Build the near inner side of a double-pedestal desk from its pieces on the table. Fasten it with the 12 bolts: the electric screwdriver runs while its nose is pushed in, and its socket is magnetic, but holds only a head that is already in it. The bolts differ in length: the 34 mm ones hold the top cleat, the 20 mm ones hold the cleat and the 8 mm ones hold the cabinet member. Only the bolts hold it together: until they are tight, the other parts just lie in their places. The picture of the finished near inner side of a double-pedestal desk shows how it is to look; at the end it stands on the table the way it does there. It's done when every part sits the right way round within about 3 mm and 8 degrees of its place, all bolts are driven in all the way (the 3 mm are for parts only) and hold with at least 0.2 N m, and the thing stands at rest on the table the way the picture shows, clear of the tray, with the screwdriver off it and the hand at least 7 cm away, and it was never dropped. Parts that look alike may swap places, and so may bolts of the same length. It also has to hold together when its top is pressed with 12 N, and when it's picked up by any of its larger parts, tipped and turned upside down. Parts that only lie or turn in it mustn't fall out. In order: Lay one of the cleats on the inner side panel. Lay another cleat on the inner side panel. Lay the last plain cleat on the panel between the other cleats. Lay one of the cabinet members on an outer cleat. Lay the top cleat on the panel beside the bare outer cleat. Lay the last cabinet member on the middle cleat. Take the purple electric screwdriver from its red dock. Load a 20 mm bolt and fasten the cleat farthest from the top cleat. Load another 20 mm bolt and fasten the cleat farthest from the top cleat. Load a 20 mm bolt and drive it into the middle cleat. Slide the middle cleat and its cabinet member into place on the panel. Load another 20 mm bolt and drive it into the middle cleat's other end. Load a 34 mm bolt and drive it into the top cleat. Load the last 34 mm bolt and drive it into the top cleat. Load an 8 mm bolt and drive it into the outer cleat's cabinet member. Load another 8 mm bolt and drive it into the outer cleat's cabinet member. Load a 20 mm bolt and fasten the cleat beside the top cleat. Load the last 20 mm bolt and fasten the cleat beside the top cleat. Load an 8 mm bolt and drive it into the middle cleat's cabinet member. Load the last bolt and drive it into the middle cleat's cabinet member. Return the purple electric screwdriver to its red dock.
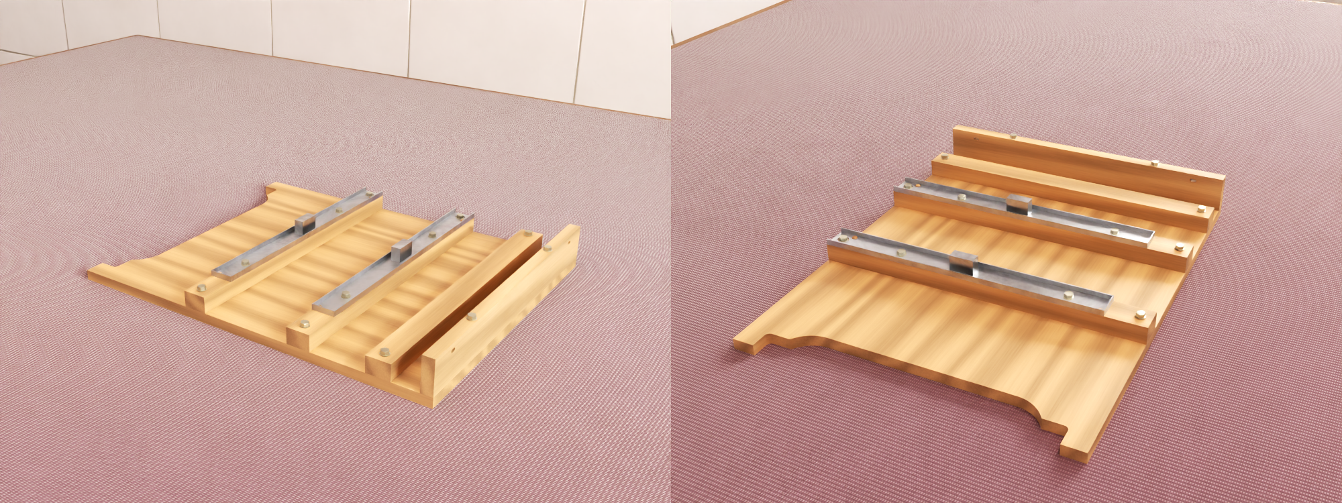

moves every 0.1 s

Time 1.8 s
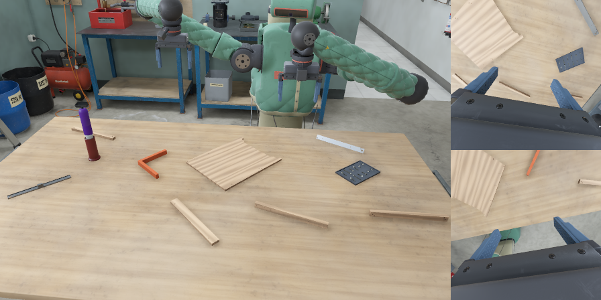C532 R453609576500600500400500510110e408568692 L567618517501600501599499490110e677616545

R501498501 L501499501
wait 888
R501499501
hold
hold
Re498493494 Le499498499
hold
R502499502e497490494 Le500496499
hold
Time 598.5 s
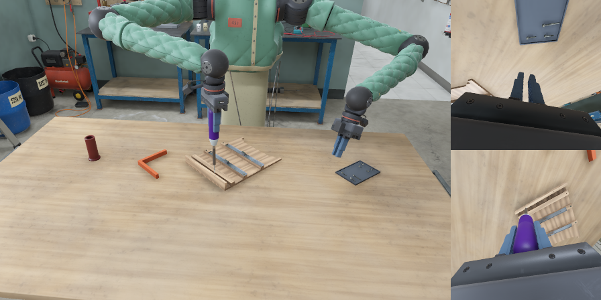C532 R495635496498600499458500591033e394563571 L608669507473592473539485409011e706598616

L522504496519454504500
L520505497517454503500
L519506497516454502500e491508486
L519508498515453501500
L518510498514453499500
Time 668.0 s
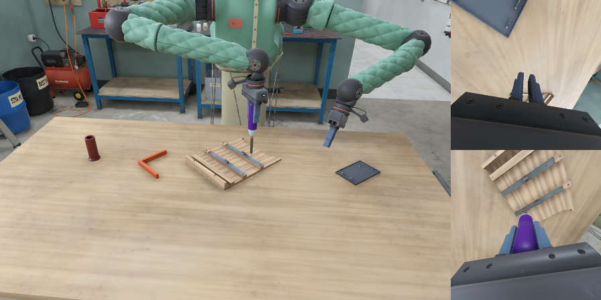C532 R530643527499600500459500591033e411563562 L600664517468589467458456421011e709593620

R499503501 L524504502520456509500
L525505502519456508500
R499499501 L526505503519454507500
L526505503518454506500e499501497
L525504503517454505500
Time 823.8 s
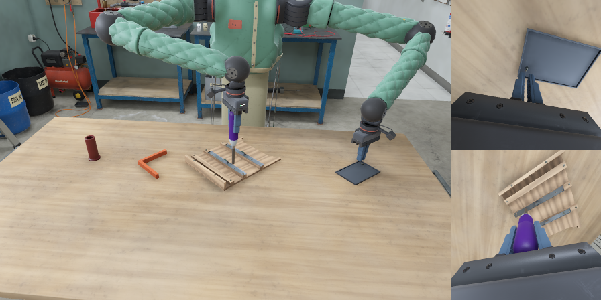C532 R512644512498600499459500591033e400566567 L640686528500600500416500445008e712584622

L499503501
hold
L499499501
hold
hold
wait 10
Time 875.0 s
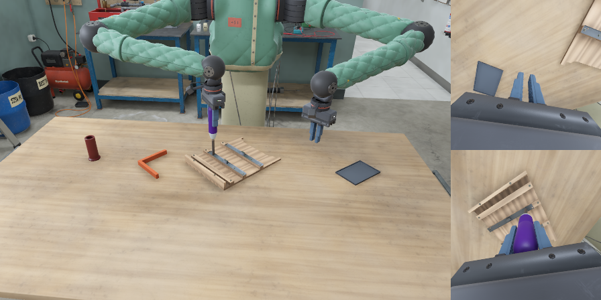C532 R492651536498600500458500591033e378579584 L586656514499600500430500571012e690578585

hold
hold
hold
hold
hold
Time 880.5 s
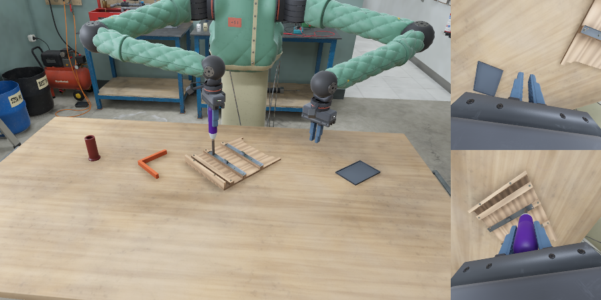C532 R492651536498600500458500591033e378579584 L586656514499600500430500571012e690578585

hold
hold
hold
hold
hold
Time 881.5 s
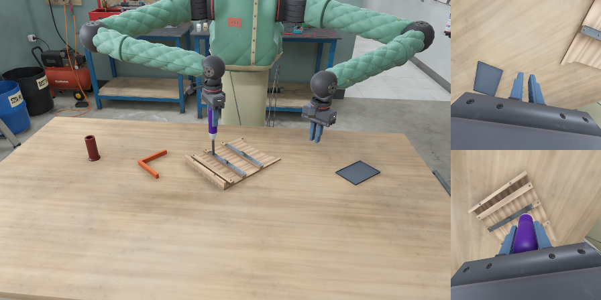C532 R492651536498600500458500591033e378579584 L586656514499600500430500571012e690578585

hold
hold
hold
hold
hold
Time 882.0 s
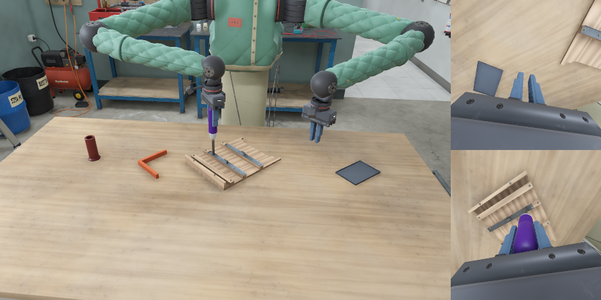C532 R492651536498600500458500591033e378579584 L586656514499600500430500571012e690578585

hold
hold
hold
hold
hold
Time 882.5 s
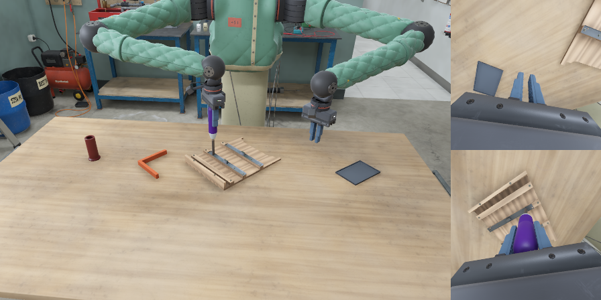C532 R492651536498600500458500591033e378579584 L586656514499600500430500571012e690578585

hold
hold
hold
hold
hold
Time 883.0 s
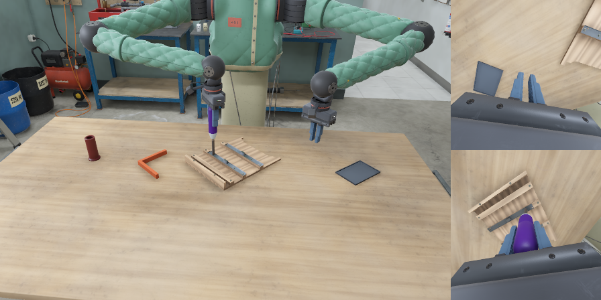C532 R492651536498600500458500591033e378579584 L586656514499600500430500571012e690578585

hold
hold
hold
hold
hold
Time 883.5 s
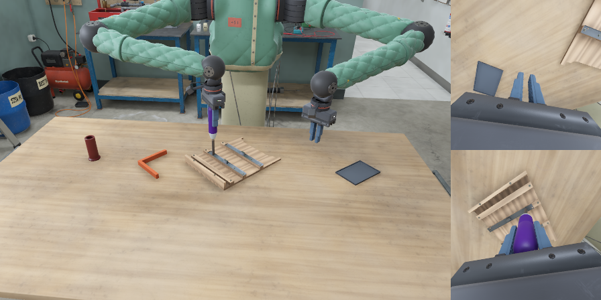C532 R492651536498600500458500591033e378579584 L586656514499600500430500571012e690578585

hold
hold
hold
hold
hold
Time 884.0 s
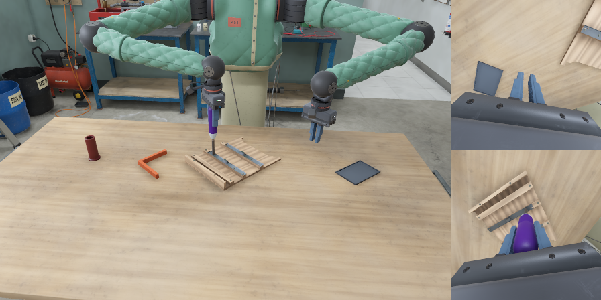C532 R492651536498600500458500591033e378579584 L586656514499600500430500571012e690578585

hold
hold
hold
hold
hold
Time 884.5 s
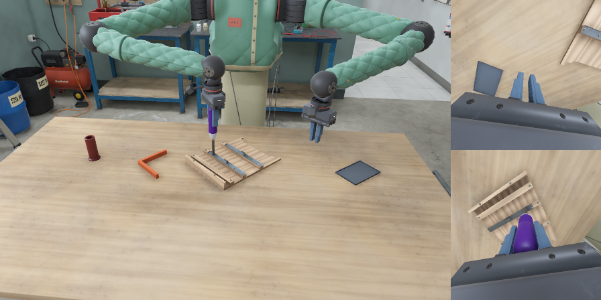C532 R492651536498600500458500591033e378579584 L586656514499600500430500571012e690578585

hold
hold
hold
hold
hold
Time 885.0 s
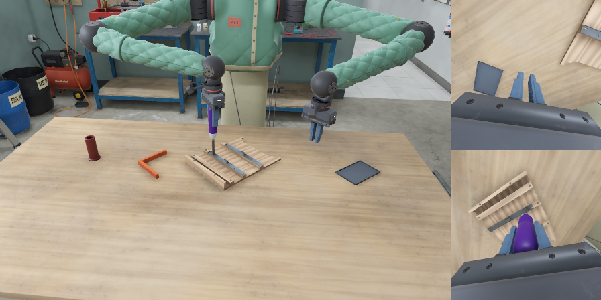C532 R492651536498600500458500591033e378579584 L586656514499600500430500571012e690578585

hold
hold
hold
hold
hold
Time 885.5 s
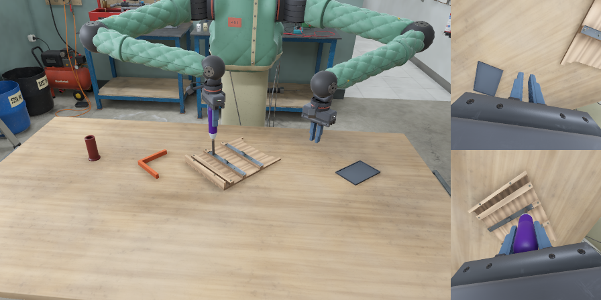C532 R492651536498600500458500591033e378579584 L586656514499600500430500571012e690578585

hold
hold
hold
hold
hold
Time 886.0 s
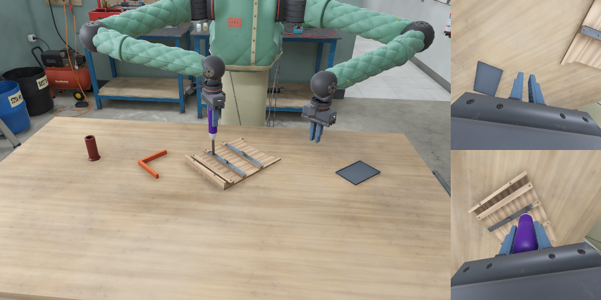C532 R492651536498600500458500591033e378579584 L586656514499600500430500571012e690578585

hold
hold
hold
hold
hold
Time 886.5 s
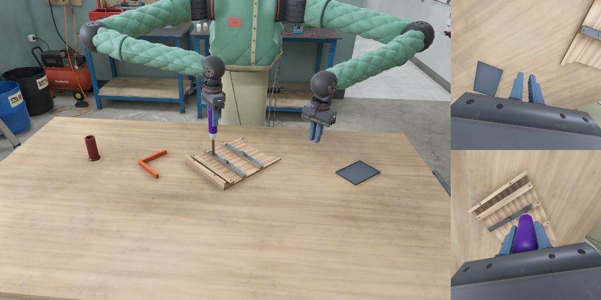C532 R492651536498600500458500591033e378579584 L586656514499600500430500571012e690578585

hold
hold
hold
hold
hold
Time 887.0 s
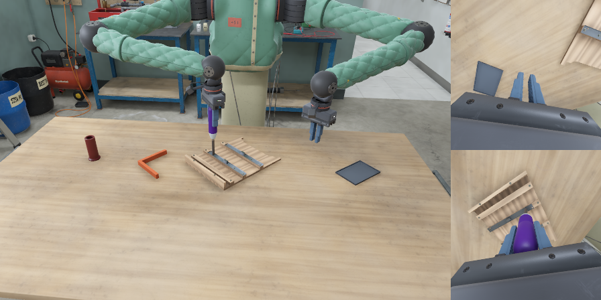C532 R492651536498600500458500591033e378579584 L586656514499600500430500571012e690578585

hold
hold
hold
hold
R498502501
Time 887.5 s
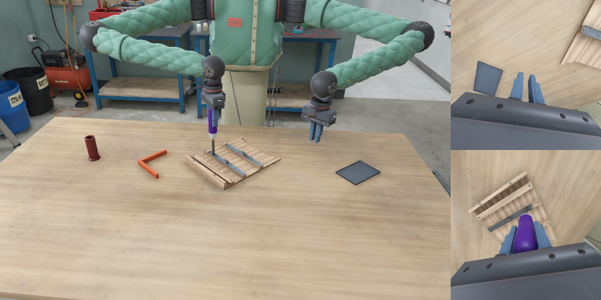C532 R492651536498600500458500591033e378579584 L586656514499600500430500571012e690578585

R499500501500500500500
R500499499501500501500
R501498496503500502500
R503498493505500503500
R505499490507500504500
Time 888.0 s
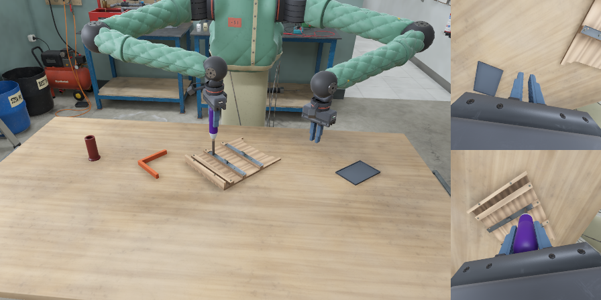C532 R494650533495600507458492591033e380578581 L587656514500600500430500571012e690578585

R506500488509500505500
R506500486510500505500
R506501485511500505500
R507502485511500505500
R507503486510500505500
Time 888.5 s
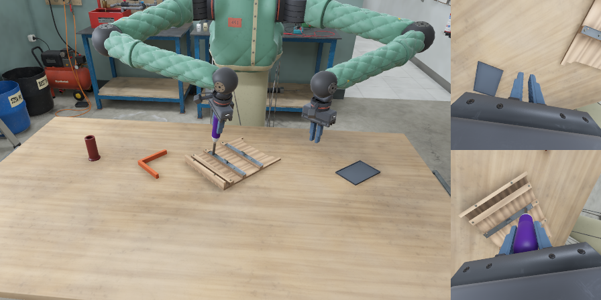C532 R497651527487596526460470587033e394578572 L586656514500600500430500571012e690578585

R506502486509500505500
R506500487508500504500
R505494488506500503500
R504488489504500502500e522489487
R500479491e515473489
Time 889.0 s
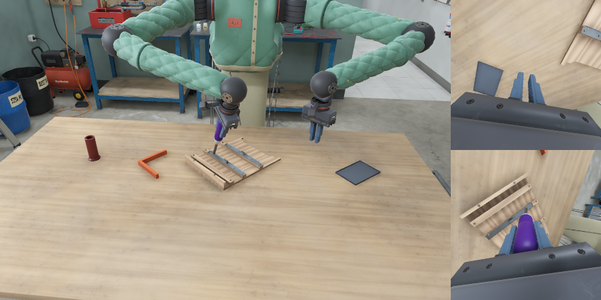C532 R500649519480589540463455581033e405577565 L586656514500600500430500571012e690578585

R494471493 Le496505496
R485466497498500499500
R476462499497500499500
R467466504497500499500
R461462505496500498500
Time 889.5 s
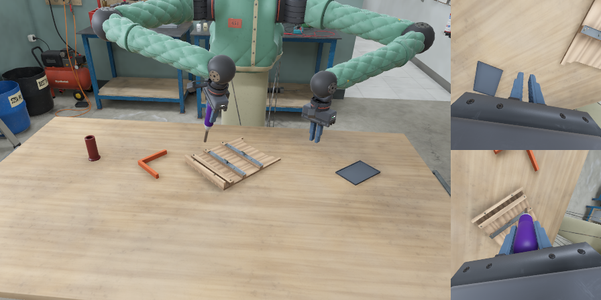C532 R489632518481592536462460583033e398563568 L586656514500600500430500571012e690578585

R457466507495500498500
R454472508495500498500
R452480508496500498500
R449487509496500498500
R446492510496500498500e464499533
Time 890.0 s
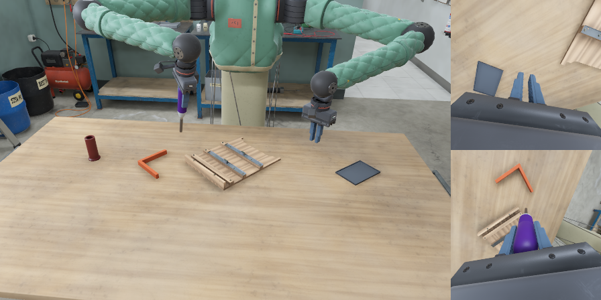C532 R464622522485595527460469587033e376558585 L586656514499600500430500571012e690578585

R446496511496500498500
R445498510495500498500
R444499510495500498500e468503537
R443499511495500498500
R444498511496500498500
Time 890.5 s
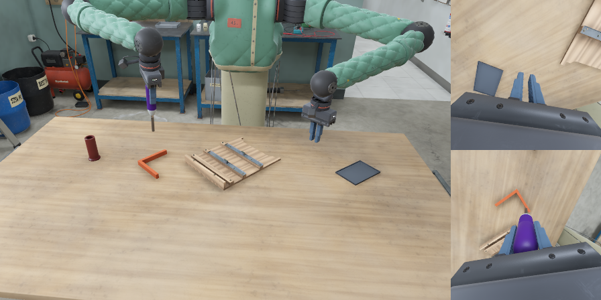C532 R435622527489598519459479589033e357558607 L586656514500600500430500571012e690578585

R444500510496500498500
R446499509495500498500e478503537 L500498501
R446498509495500498500
R446497510495500498500
R447497511495501498500
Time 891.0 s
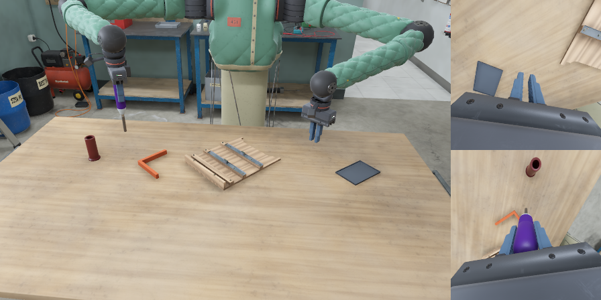C532 R409623531493599511458487590033e343560630 L586656514500600500430500571012e690578585

R446496510495501498500
R447495510495500498500
R446493510496500499500
R451494509496500499500
R457497507496500499500
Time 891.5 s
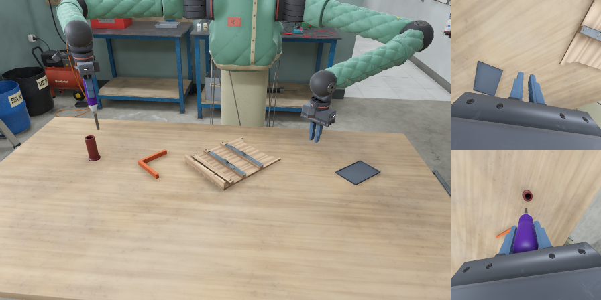C532 R379621536497600502459496591033e336562652 L586656514500600500430500571012e690578585

R466503506496500499500
R475510505
R486518504499500500500
R495523502
R500526501
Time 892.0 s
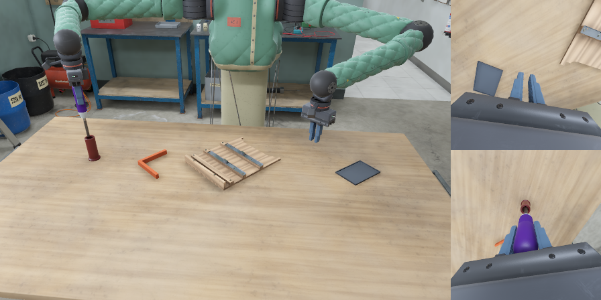C532 R369631538498600499459500591033e334565659 L586656514500600500430500571012e690578585

R501527500
R501527500
R501527501
R502525502
R501522502
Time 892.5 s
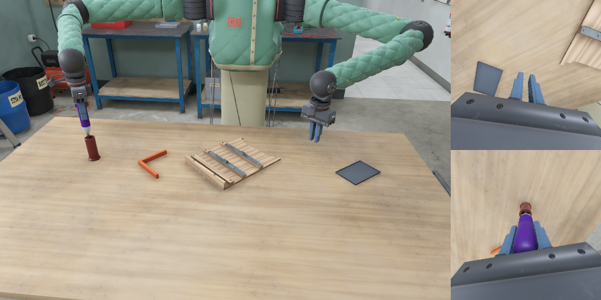C532 R369646537498600499459500591033e334568658 L586656514500600500430500571012e690578585

R501518501
R501514501
R502509501
R501505501
R501502501500500500500e502499491
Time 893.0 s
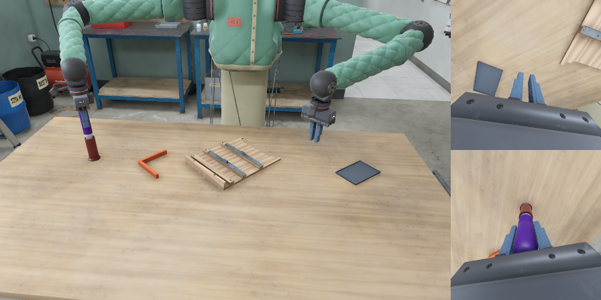C532 R369653537498600499459500591033e335570657 L586656514500600500430500571012e690578585

R500501501
hold
hold
hold
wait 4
R499499502500500501529
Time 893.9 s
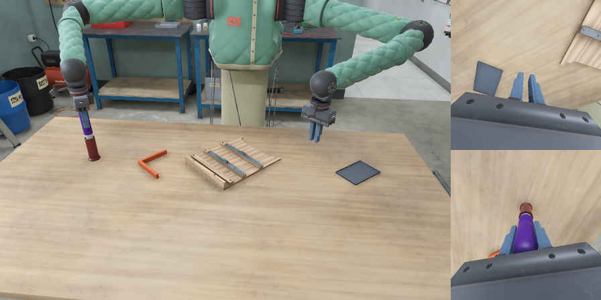C532 R369654537499600499459500591033e335570656 L586656514500600500430500571012e690577585

hold
hold
hold
hold
hold
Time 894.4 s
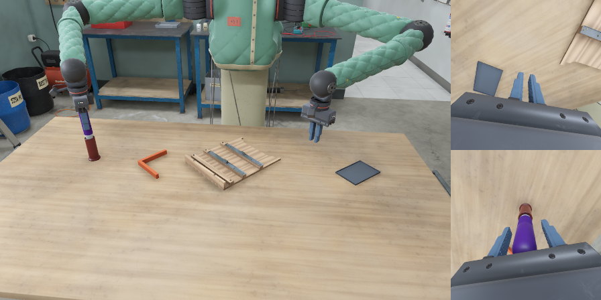C532 R369654537498600499459500591062e335570656 L586656514500600500430500571012e690577585

hold
R501497501
R501494501
R501485501
R501475500
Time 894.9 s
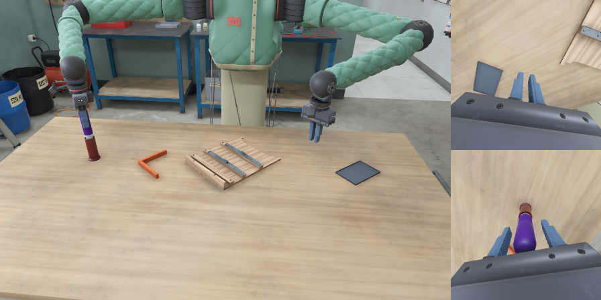C532 R369650537498600499459500591062e335569657 L586656514500600500430500571012e690577585

R501464501
R501456501
R501454501
R502457501
R502466501
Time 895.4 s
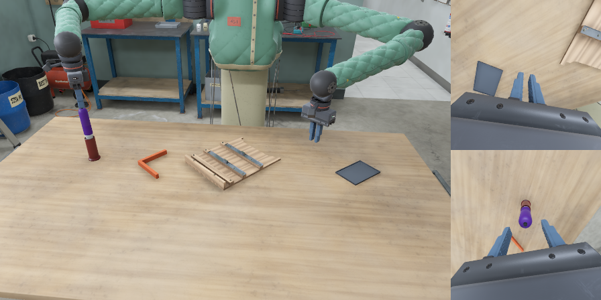C532 R369631537498600499459500591062e334566659 L586656514500600500430500571012e690577585

R501477501
R501487501
R501494501
hold
hold
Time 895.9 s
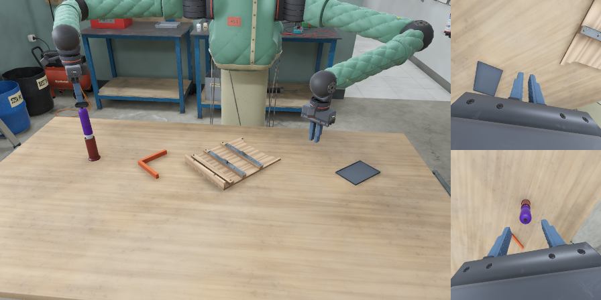C532 R369625537498600499459500591062e334565659 L586656514500600500430500571012e690577585

hold
hold
hold
hold
hold
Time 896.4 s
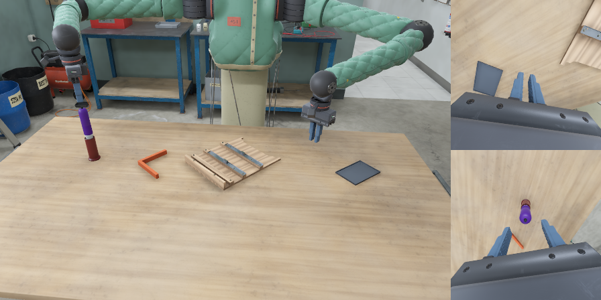C532 R369625537498600499459500591062e334565659 L586656514500600500430500571012e690577585

done
